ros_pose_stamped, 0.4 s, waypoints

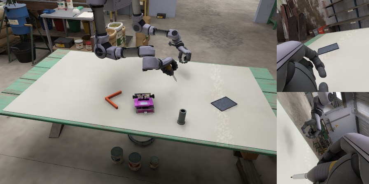R 466 -103 201, 52 37 -77, -5 91 41, 26, tips 15 25 124, 22 67 125, 5 64 125, -12 60 122, -31 61 110. L 478 204 118, 16 -40 -90, -88 35 -32, 1, tips 16 -34 109, 22 -58 110, 5 -43 74, -11 -40 66, -27 -38 59. Base. Camera 755 -1204 827, -35 74 -58, 90 43 1
right_pose: {position: {x: 0.4664, y: -0.1028, z: 0.2009}, orientation: {x: 0.034, y: 0.940, z: 0.206, w: 0.270}}
right_gripper: {position: 0.0256}
right_thumb: {thumb_x: 0.0148, thumb_y: 0.0248, thumb_z: 0.1240}
right_index: {index_x: 0.0222, index_y: 0.0666, index_z: 0.1252}
right_middle: {middle_x: 0.0050, middle_y: 0.0642, middle_z: 0.1251}
right_ring: {ring_x: -0.0119, ring_y: 0.0603, ring_z: 0.1217}
right_little: {little_x: -0.0310, little_y: 0.0609, little_z: 0.1097}
left_pose: {position: {x: 0.4783, y: 0.2041, z: 0.1176}, orientation: {x: 0.527, y: -0.821, z: 0.219, w: 0.041}}
left_gripper: {position: 0.0012}
left_thumb: {thumb_x: 0.0156, thumb_y: -0.0344, thumb_z: 0.1087}
left_index: {index_x: 0.0218, index_y: -0.0579, index_z: 0.1098}
left_middle: {middle_x: 0.0050, middle_y: -0.0433, middle_z: 0.0741}
left_ring: {ring_x: -0.0113, ring_y: -0.0402, ring_z: 0.0659}
left_little: {little_x: -0.0271, little_y: -0.0376, little_z: 0.0592}
base: {forward: 0.0000, left: 0.0000, turn_left: 0.000}

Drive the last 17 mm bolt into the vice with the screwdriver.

right_pose: {position: {x: 0.4230, y: -0.1713, z: 0.2187}, orientation: {x: 0.179, y: 0.965, z: 0.077, w: 0.175}}
right_gripper: {position: 0.0106}
right_thumb: {thumb_x: 0.0197, thumb_y: 0.0629, thumb_z: 0.1088}
right_index: {index_x: 0.0202, index_y: 0.0425, index_z: 0.1160}
right_middle: {middle_x: 0.0050, middle_y: 0.0541, middle_z: 0.1209}
right_ring: {ring_x: -0.0115, ring_y: 0.0610, ring_z: 0.1217}
right_little: {little_x: -0.0310, little_y: 0.0617, little_z: 0.1097}
left_pose: {position: {x: 0.4326, y: 0.2566, z: 0.1208}, orientation: {x: 0.444, y: -0.889, z: 0.109, w: -0.024}}
left_gripper: {position: 0.0014}
left_thumb: {thumb_x: 0.0156, thumb_y: -0.0344, thumb_z: 0.1088}
left_index: {index_x: 0.0218, index_y: -0.0579, index_z: 0.1099}
left_middle: {middle_x: 0.0050, middle_y: -0.0433, middle_z: 0.0742}
left_ring: {ring_x: -0.0114, ring_y: -0.0402, ring_z: 0.0660}
left_little: {little_x: -0.0271, little_y: -0.0377, little_z: 0.0588}
base: {forward: 0.0002, left: -0.0001, turn_left: 0.000}
